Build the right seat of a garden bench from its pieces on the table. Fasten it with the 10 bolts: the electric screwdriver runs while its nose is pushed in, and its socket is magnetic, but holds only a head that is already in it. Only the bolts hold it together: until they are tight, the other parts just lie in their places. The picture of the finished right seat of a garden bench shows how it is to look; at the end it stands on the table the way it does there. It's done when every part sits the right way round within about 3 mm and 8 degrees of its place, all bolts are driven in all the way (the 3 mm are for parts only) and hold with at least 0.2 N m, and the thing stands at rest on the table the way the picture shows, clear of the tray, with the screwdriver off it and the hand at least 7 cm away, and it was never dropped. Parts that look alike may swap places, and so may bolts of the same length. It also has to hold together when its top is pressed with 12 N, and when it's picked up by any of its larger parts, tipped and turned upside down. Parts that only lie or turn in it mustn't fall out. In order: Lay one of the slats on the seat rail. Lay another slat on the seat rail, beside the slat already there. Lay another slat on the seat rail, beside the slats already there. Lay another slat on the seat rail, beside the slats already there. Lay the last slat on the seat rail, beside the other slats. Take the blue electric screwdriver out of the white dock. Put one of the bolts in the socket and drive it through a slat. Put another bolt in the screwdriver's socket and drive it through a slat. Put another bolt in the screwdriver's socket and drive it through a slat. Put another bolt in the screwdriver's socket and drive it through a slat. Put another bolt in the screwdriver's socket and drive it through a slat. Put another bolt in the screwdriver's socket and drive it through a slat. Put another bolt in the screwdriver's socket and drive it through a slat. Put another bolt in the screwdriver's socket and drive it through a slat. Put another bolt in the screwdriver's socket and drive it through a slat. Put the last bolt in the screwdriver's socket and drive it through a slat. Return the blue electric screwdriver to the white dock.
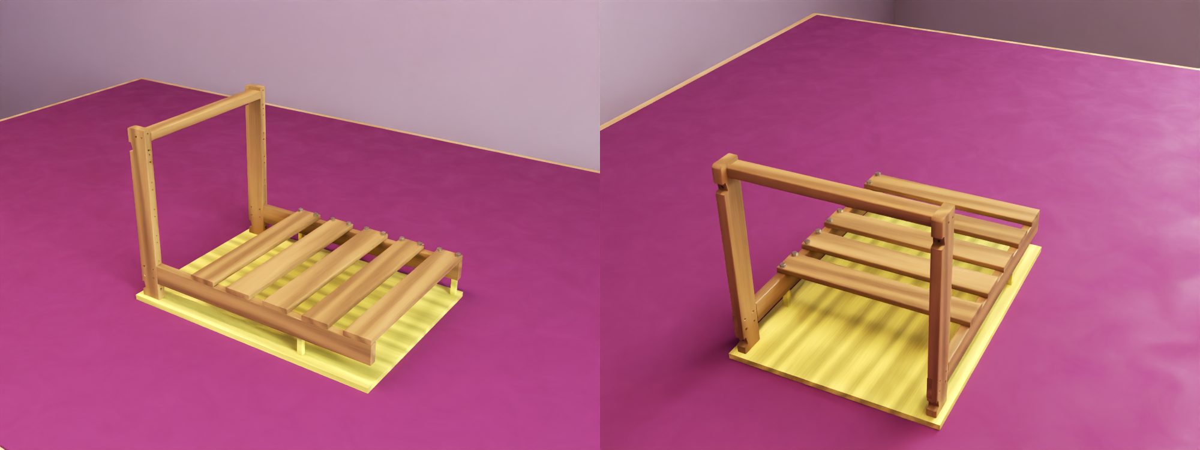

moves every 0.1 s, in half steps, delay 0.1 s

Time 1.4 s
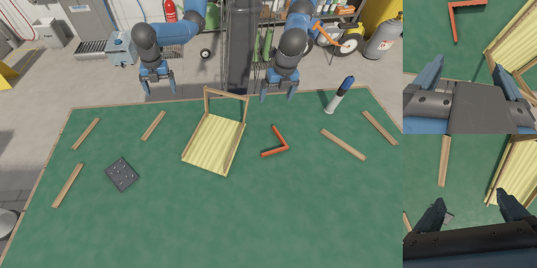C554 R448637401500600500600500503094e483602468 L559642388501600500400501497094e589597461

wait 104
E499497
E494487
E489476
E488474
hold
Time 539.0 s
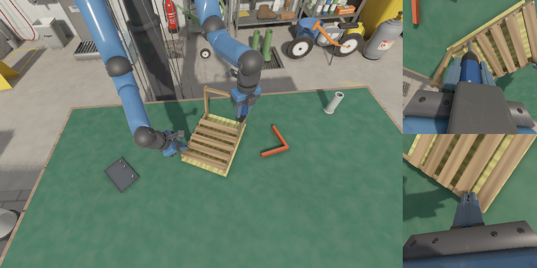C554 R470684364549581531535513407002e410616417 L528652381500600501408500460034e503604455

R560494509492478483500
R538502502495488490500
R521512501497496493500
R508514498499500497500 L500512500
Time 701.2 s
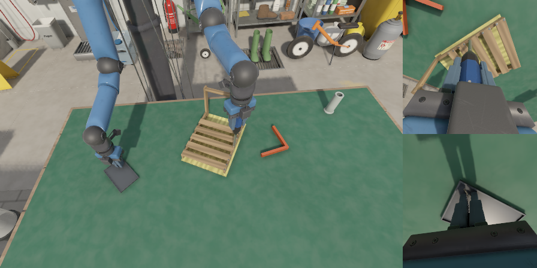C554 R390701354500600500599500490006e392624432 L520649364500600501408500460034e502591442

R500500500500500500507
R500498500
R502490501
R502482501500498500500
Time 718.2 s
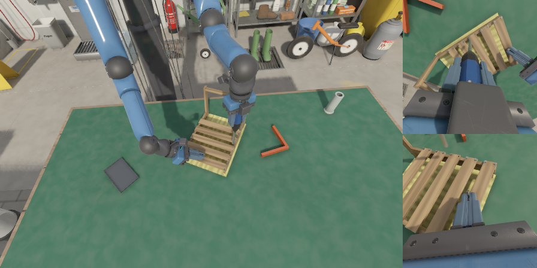C554 R486683352578562509511501401002e411614414 L518645365498600500408498460034e501593443

R448476527498486503500 L415504539485494528500
R429484539497480505500 L403508544481492538500
R416490542498472508500 L401510543479492541500
R408506547498468508500 L401512543478492543500
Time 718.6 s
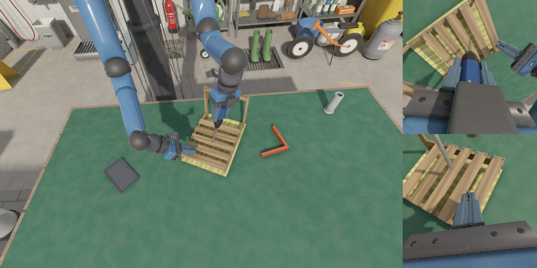C554 R476679357575564515520500402002e405619420 L501646373478597488413475457034e497607456

R407526549499466506500 L404516542479492541500
R412538547500468504500 L409518541483492539500
R424540540500474504500 L420518535487494529500
R439536531500480504500 L438518525490498520500
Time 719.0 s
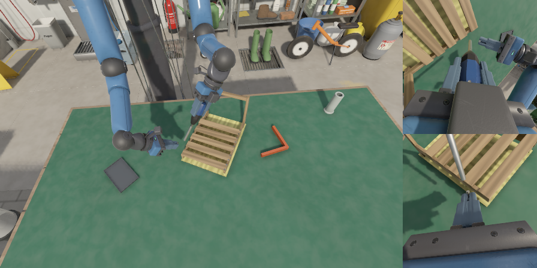C554 R456683367567568531543500410002e399621424 L480650382452583472428444459034e492618475

R460526520501486503500 L462518509
R479514508 L482514496
R492506502 L493508496
hold
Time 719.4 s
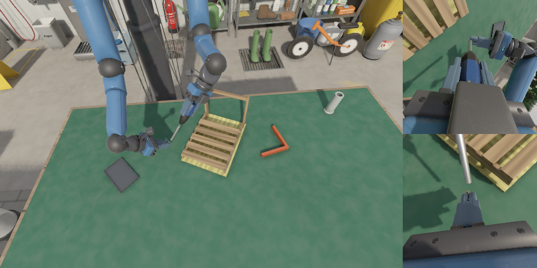C554 R446689372562569538552500414002e397621424 L470654385445578468433437461034e490621481

hold
hold
hold
hold
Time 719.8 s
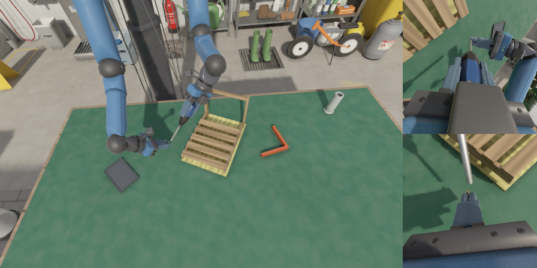C554 R446689372562569538552501415002e397621424 L470654384445578468433437461034e489621481

hold
hold
hold
hold
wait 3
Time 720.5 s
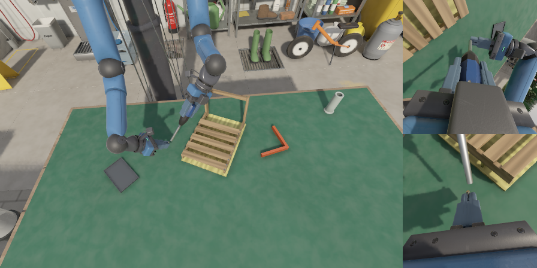C554 R446689372562569538552501414002e397621424 L470655384445578468433437461034e489621481

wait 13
L495502501
L487506502
L487506502
L490504501499498502500
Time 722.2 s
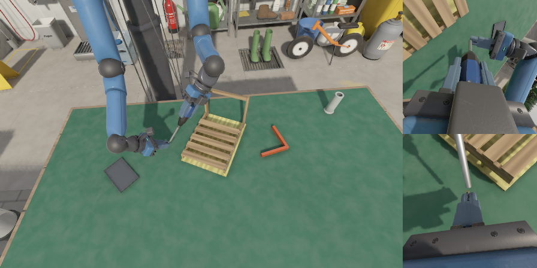C554 R446689372562569538552501414002e397621424 L469656385445578468433437461034e489621482

R500498500
hold
hold
hold
hold
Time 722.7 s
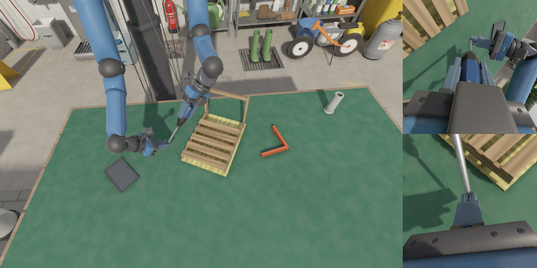C554 R446689372562569538552501414002e397621424 L468657385445577468434436460034e489622482

hold
L499498502
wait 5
L498498499
L498500499
L497502498
L493506496
L491508495
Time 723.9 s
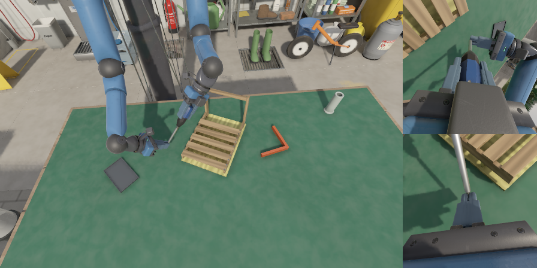C554 R446689371562569538552501414002e397621424 L467657384445577468434437460034e489622482

L490508496
L494506499
hold
L500498500
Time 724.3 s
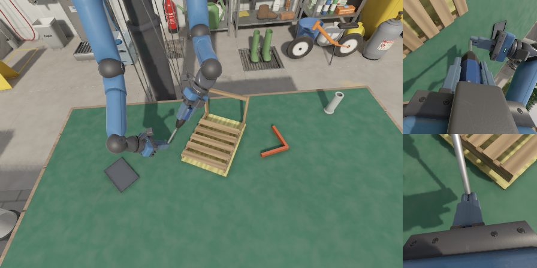C554 R445689371561569538552501414002e397621424 L466658384445577468434437460034e488621482

L505492503
hold
hold
hold
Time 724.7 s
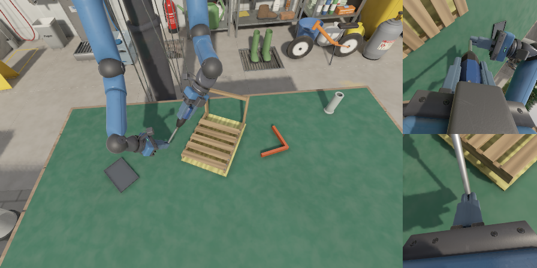C554 R446689371562569538552500414002e397621424 L467657384445577468434437460034e488622482

L500496500
hold
hold
hold
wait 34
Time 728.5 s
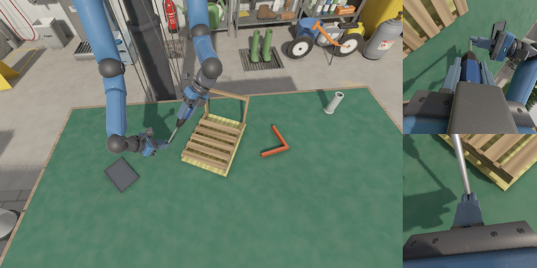C554 R446689372562569538552501414002e397621424 L467657384445577468434437460034e488622482

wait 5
R499500502500498500507
hold
R499500502500500500500
hold
hold
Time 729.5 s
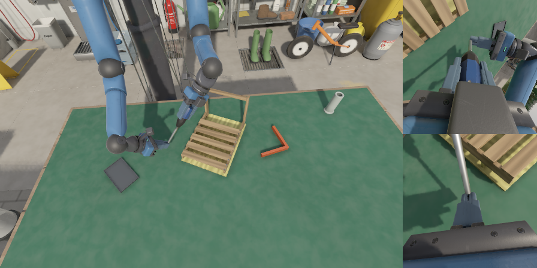C554 R446689372562569538552501415002e397621423 L467657384445577468434437460034e488621482

hold
R498496499
R496492495
R494486491 L503496499
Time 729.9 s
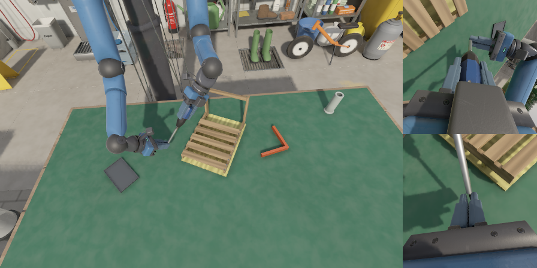C554 R446689372562569538552501415007e397621424 L467657384445577468434436460034e488622482

R493482489499500502500 L512490496501502498500
R506478487498500503500 L526482488504502493500
R528474484497500505500 L541472478507502485500
R549470481495500509500 L557462469508504479500
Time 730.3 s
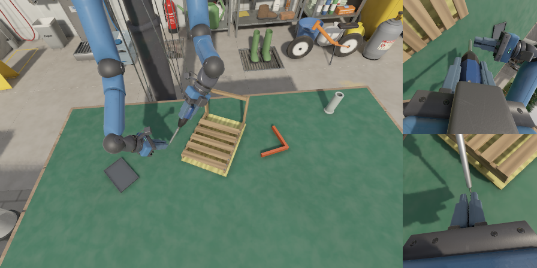C554 R445685369561570538552501415007e397620423 L470655383447579469432439460034e489620479

R566466477493500512500 L569454465511504474500
R578468473491500515500 L575454462516506470500
R583474468490500517500 L578456461517506468500
R582484466489500519500 L582464459516506465500
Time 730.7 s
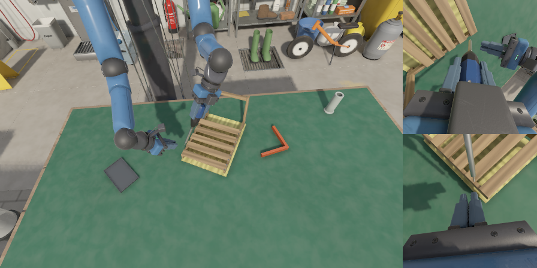C554 R459678364554577534552501415007e404618419 L484647375462590479420457458034e493613464

R585494465487500518500 L587474457516508465500
R581506467489500514500 L587482457517508468500
R572514471493500512500 L589488458516506470500
R557514476495500509500 L580496462513504475500
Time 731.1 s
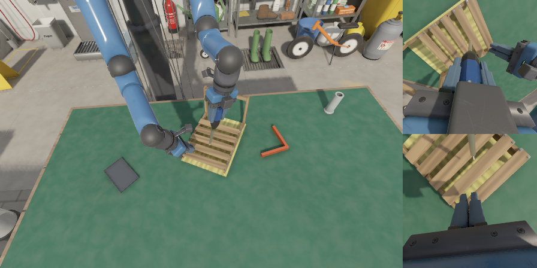C554 R477678356543586527553501415007e416611410 L503641366485599493411484458034e497598447

R537508485495500504500 L563502470509504482500
R519504493496500502500 L542508481505504489500
R507500497 L517514492
L503514499
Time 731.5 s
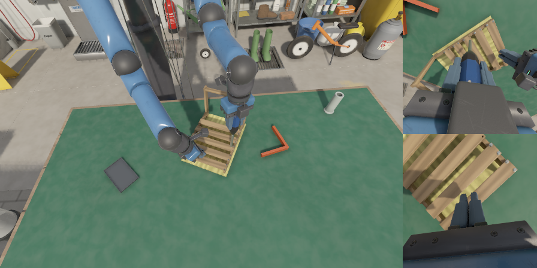C554 R486680352539589525553501415007e424603404 L517642359499600501408500460034e501584437

hold
R499498502 L499500502
hold
hold
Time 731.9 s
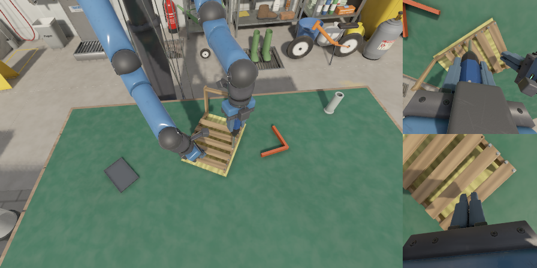C554 R487680352539589525553501415007e424603403 L518644359500600501408500460034e501583436

hold
hold
hold
hold
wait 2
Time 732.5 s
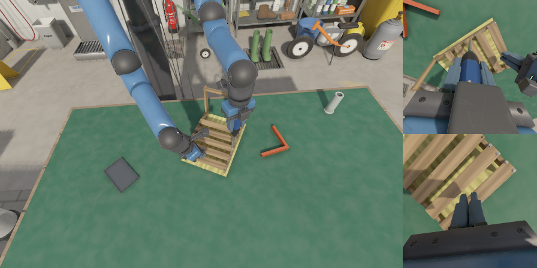C554 R487680352539589525553501415007e424603403 L518644359500600501408500460034e501583436

hold
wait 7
L499504502
L501512503
L501514503
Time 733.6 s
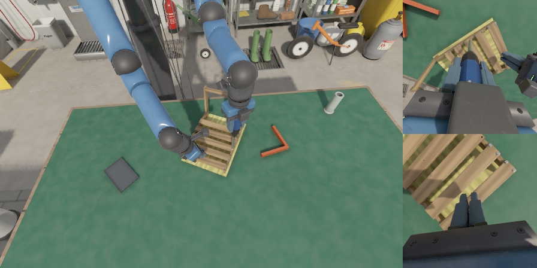C554 R487680352539589525553501415007e424603403 L518645359500600501408500460034e501583436

L499510502
L497508501
L497506501
hold
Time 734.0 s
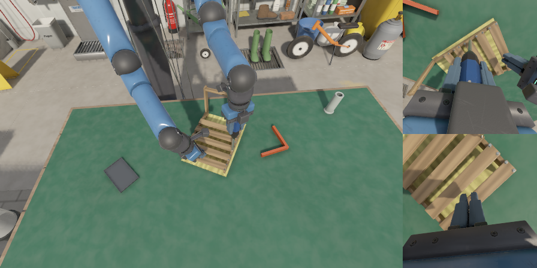C554 R487680352539589525553501415007e424603403 L518648359500600501408500460034e501583436

hold
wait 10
R499504502 L499500502
R499510502 L499504502
R499514502 L500506500
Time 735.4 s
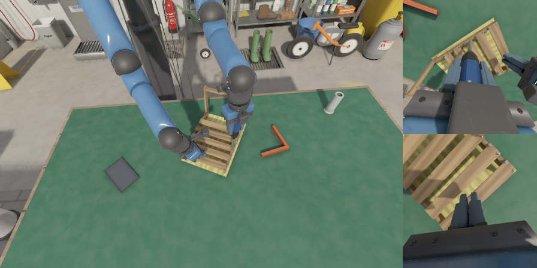C554 R487680353539589525553501415007e424603403 L518649359500600501408500460034e501583436

R500516500 L500506500
R500516500 L499508502
R500516500 L499512502
R500514500 L500512500
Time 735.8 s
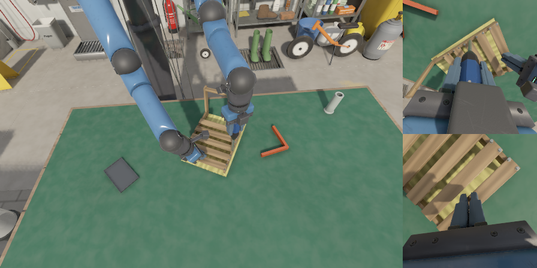C554 R486684353539589525553501415007e425601401 L518650359500600501408500460034e501583436

R500512500 L500512500
R501510498
hold
hold
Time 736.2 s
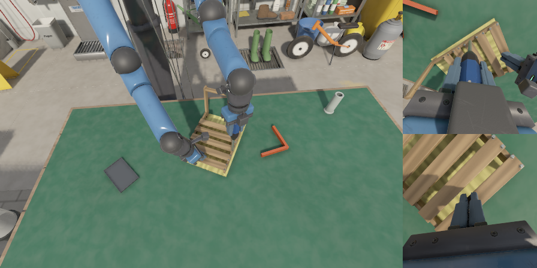C554 R486686353539589525553500415007e426599400 L518651359500600501408501460034e501582435

hold
L500512500
hold
hold
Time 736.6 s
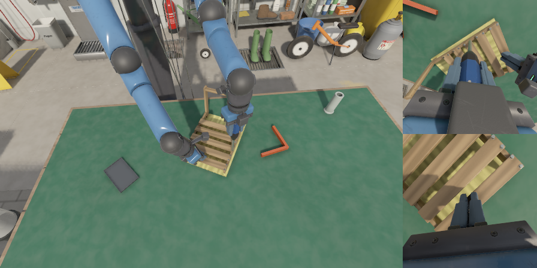C554 R486686353539589525553500415007e427598400 L518651359500600501408501460034e501582435

hold
hold
hold
hold
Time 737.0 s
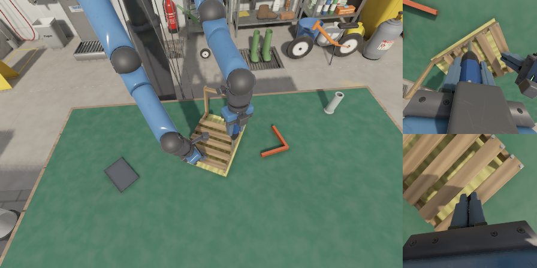C554 R486686353539589525553500415007e427598399 L518651359500600501408501460034e501582435

L500512500
hold
hold
hold
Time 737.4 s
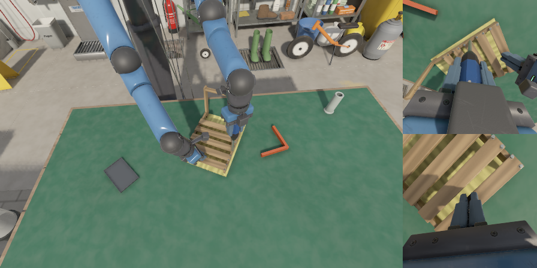C554 R486686353539589524553500415007e427598399 L518651359500600501408501460034e501581435

L500512500
hold
hold
hold
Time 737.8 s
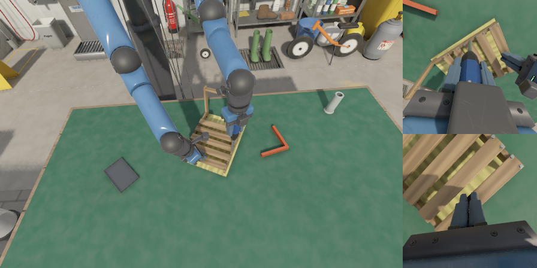C554 R486686353539589524553500415007e427598399 L518652359500600501408501460034e501581435

hold
hold
hold
L502512501
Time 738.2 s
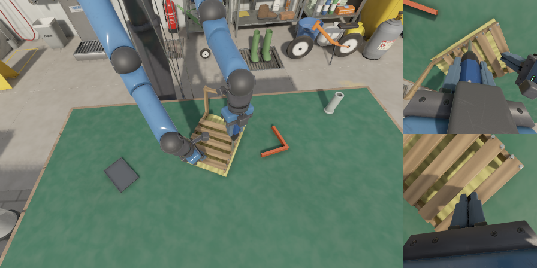C554 R486686353539589525553500415007e427598399 L518652359500600501408501460034e501581435

hold
hold
hold
hold
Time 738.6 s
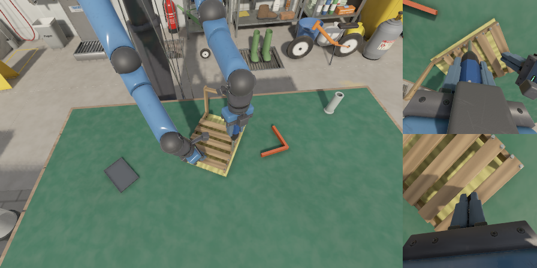C554 R486686353539589524553500415007e427598399 L518652359500600501408500460034e501581435

L500512500
hold
L500510500
hold
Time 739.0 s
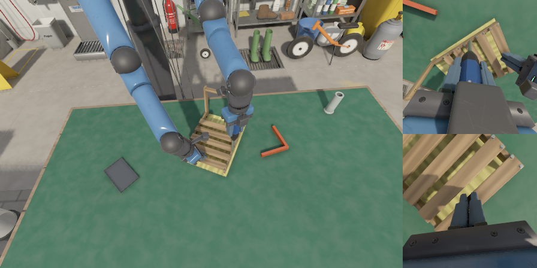C554 R486686353539589524553500415007e427598399 L518652359500600501408500460034e501581435

hold
hold
hold
L500510500500500500500
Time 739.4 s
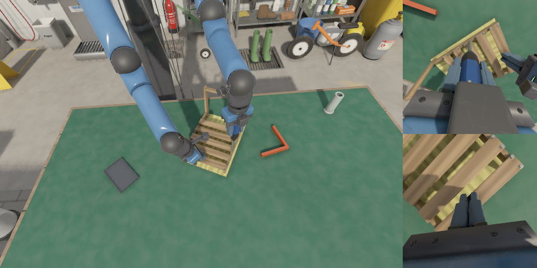C554 R486686353539589525553500415007e427598400 L518652359500600501408500460034e501581435

hold
hold
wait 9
L500508500
L502504501
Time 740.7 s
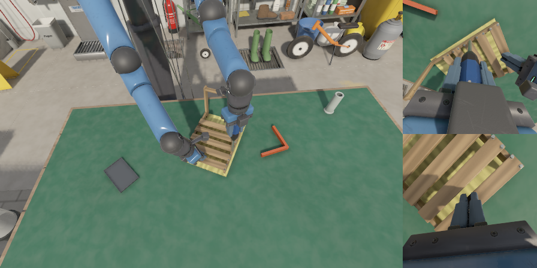C554 R486686353539589525553500415007e427598400 L518652359500600501408501460034e501581435

L501494503
L499478502
L498464499
L499464497
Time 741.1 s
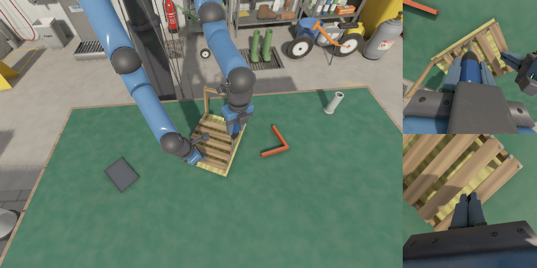C554 R487686352539589525553501415007e427599400 L518649359500600501408500460034e501584437

R498500503 L502478501
R499494502 L502486504
R497484501 L508486514
R493472500496498500500 L517484529497498498500
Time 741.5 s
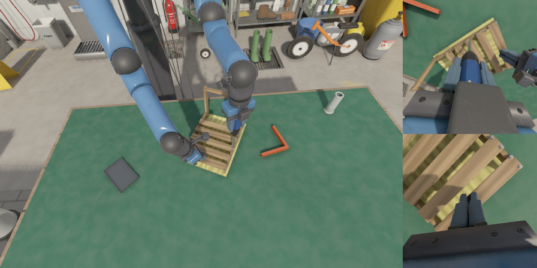C554 R487685352539589525553501415007e426599400 L518644360500600501408500460034e501584437

R480464502488492500500 L528482546493496496500
R466458502479482499500 L536480560490494494500
R455454501471474498500 L540476569488492493500
R447452498462468500500 L544476574486492492500
